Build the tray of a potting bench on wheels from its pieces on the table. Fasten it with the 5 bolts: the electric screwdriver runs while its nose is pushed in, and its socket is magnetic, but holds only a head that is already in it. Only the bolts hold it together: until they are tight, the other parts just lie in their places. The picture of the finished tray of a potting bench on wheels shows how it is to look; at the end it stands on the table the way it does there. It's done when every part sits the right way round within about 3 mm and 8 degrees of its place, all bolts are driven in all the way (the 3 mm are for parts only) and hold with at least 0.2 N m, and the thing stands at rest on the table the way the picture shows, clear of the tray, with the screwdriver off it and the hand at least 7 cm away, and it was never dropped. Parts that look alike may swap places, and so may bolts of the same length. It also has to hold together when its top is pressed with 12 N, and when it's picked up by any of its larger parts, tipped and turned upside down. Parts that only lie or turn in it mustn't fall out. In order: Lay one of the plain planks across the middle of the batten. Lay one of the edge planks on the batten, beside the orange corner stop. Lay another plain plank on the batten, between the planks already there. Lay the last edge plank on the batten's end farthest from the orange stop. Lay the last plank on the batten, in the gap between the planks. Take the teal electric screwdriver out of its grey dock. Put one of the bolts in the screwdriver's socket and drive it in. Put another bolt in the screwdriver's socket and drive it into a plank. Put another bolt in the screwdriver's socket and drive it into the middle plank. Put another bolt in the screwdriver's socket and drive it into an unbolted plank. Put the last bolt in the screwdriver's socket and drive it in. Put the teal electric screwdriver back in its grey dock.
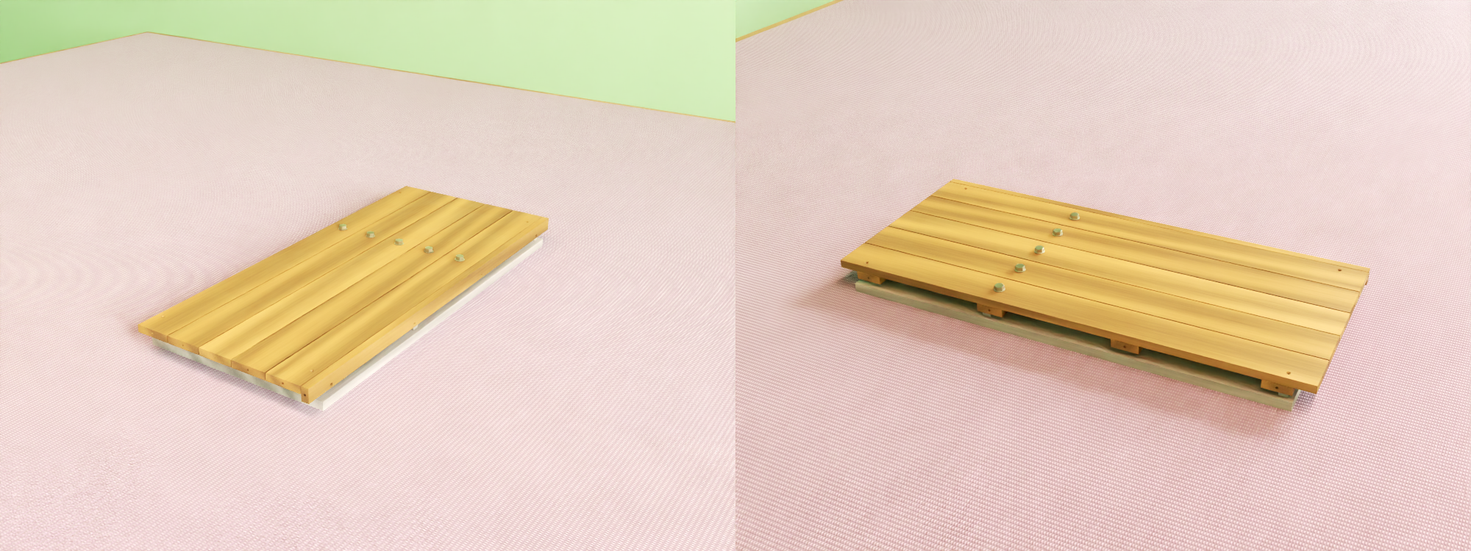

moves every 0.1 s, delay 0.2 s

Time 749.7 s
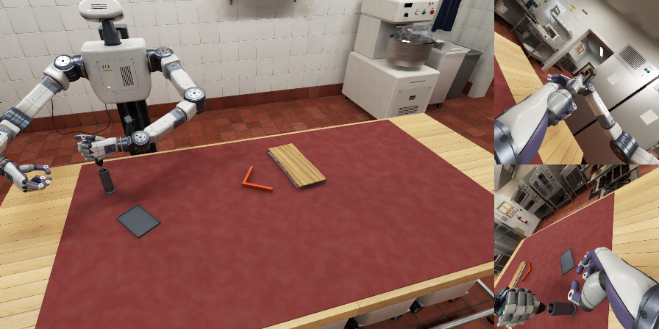C536 R323659453582532547539529413006t518532606i518562608m506543574r490540566l479539559e247647530 L335646489403495525525508597000t565405579i522457576m505459575r489462574l471455575e434639566

L500507501
hold
L500501500
hold
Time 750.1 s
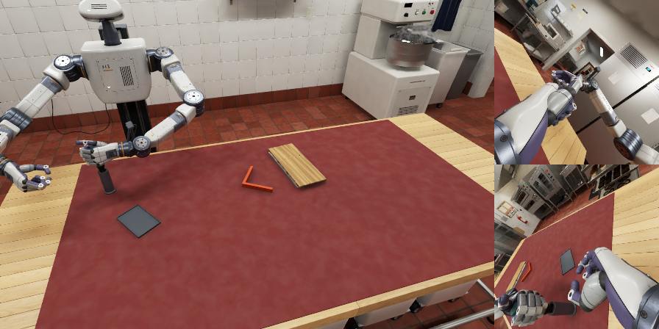C536 R323659453582532547539529413006t518532606i518562608m506543574r490540566l479539559e247647530 L335653490403495525525508597000t565405579i522457576m505459575r489462574l471455575e433643566

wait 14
L500500500
L501501500
L502503500
L502504500
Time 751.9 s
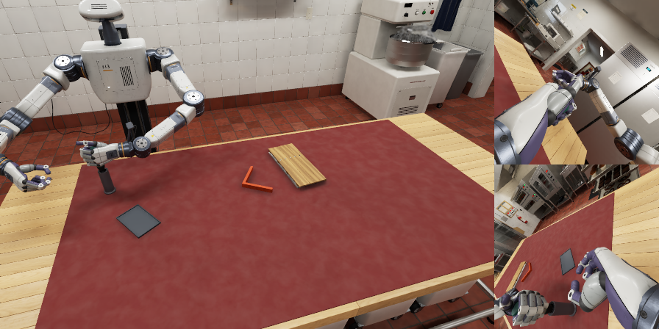C536 R323659453582532547539529413006t518532606i518562608m506543574r490540566l479539559e247647530 L335653490403495525525508597000t565405579i522457576m505459575r489462574l471455575e433643566

L501504500
L500504500
L500503500500500500500i500499497m500499497r500499498
Li500494509m500495510r500495509l500497504
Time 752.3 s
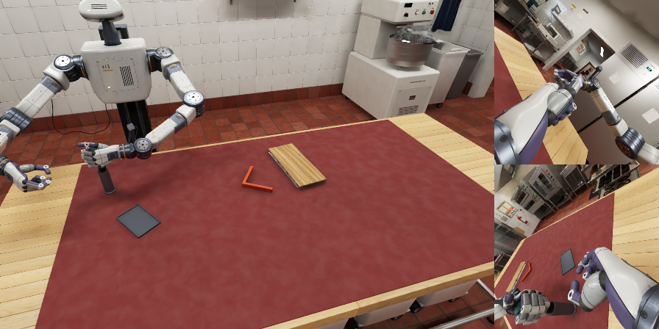C536 R323659453582532547539529413006t518532606i518562608m506543574r490540566l479539559e247647530 L335655490403495525525508597000t565405579i522457576m505459575r489462574l471455575e433643566

Li500477524m500475529r499477523l499485512
L500500500i501469526m500459534r498463529l498481513
Li501473517r498468521l498484509
Li501486507m500480508l498492505
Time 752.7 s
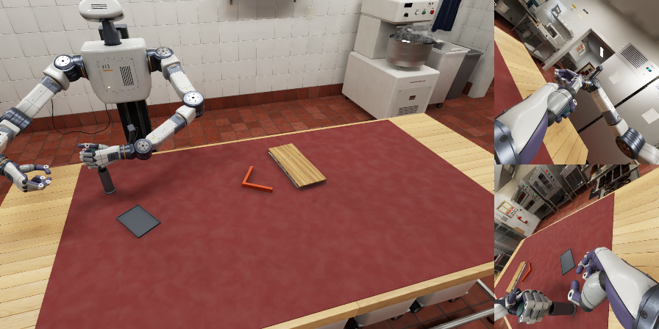C536 R323659453582532547539529413006t518532606i518562608m506543574r490540566l479539559e247647530 L335655489403495525525508597000t565405579i522444593m505447596r488449591l471447584e432644566

Li501491502m500492501r500493502l499494502
Ll499496501
Lr500498500
Li500499500
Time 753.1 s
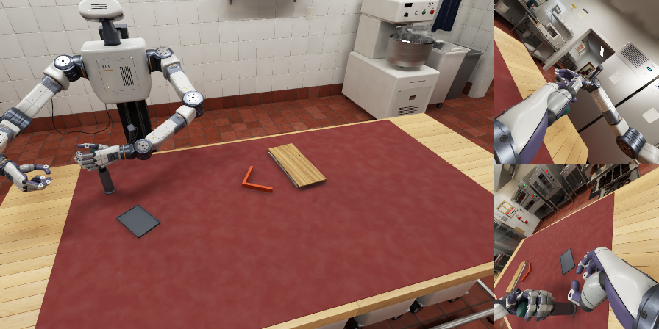C536 R323659453582532547539529413006t518532606i518562608m506543574r490540566l479539559e247647530 L335656489403495525525508597000t564404579i523422605m505417611r487423606l469433591e432644566

L502500500
L507500499
L513501498
L520502494
L526502491
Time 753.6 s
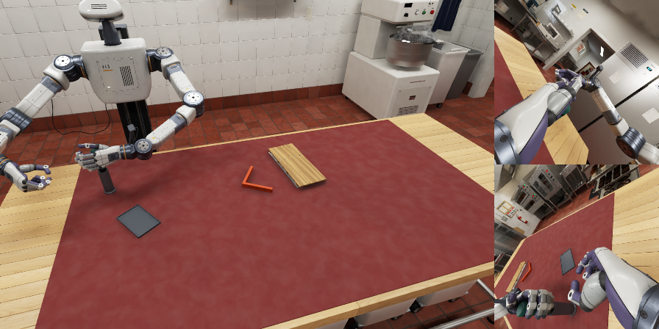C536 R323659453582532547539529413006t518532606i518562608m506543574r490540566l479539559e247647530 L336656489403495525525508597000t564404579i523420605m505416611r487422606l468432591e433644567

L534503489
L541503488
L547502487
L550501486
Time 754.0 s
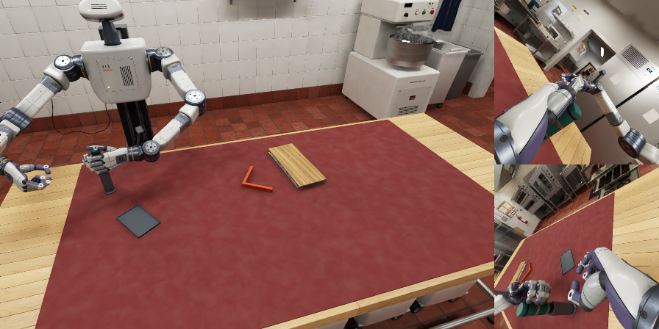C536 R323659453582532547539529413006t518532606i518562608m506543574r490540566l479539559e247647530 L346656486403495525525508597000t564404579i523419605m505416611r487422606l468432591e435642567

L549502486
L546503487
L537503489
L527502492
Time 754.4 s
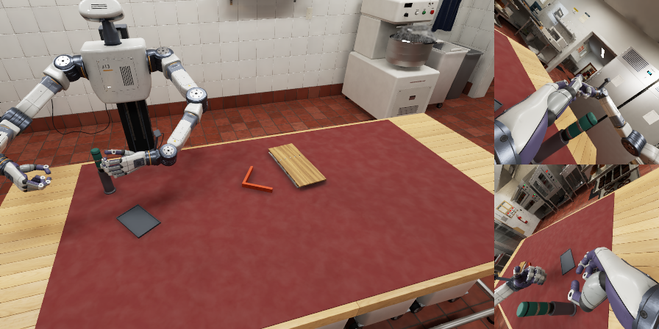C536 R323659453582532547539529413006t518532606i518562608m506543574r490540566l479539559e247647530 L365657481403496525524508597000t564404579i523420605m505416611r487421606l468432591e437640567

L513501496
hold
hold
hold
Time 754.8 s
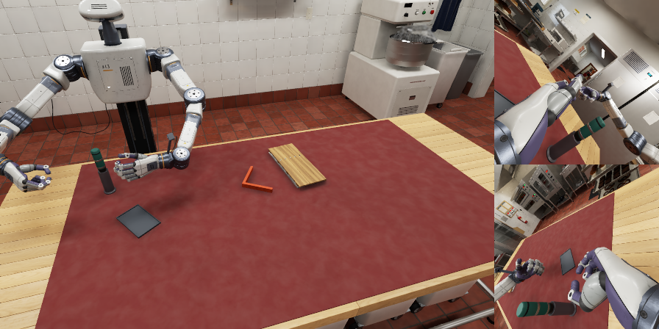C536 R323659453582532547539529413006t518532606i518562608m506543574r490540566l479539559e247647530 L376658477403495525524508597000t564404579i523420605m505416611r487421606l468432591e434640566

hold
hold
hold
hold
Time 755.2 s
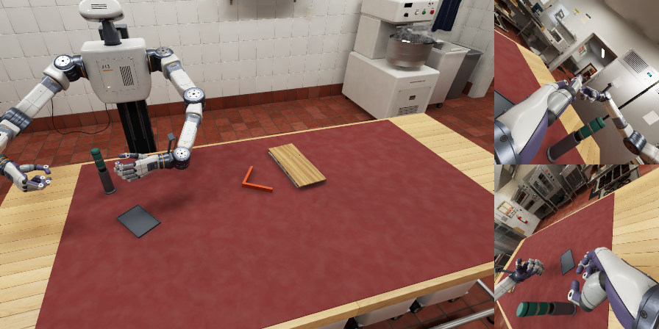C536 R323659453582532547539529413006t518532606i518562608m506543574r490540566l479539559e247647530 L376658477403495525525508597000t564404579i523420605m505416611r487421606l468432591e434640566

hold
hold
hold
hold
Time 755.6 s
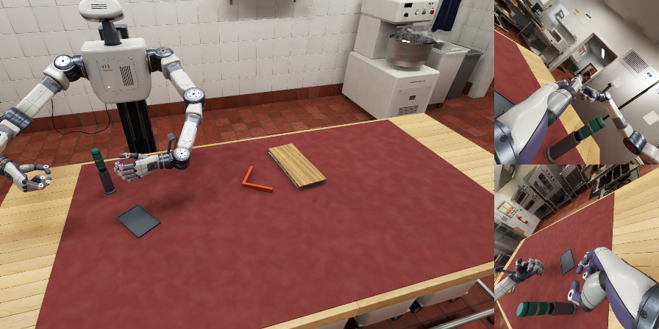C536 R323659453582532547539529413006t518532606i518562608m506543574r490540566l479539559e247647530 L376658477403495525525508597000t564404579i523420605m505416611r487421606l468432591e434640566

done
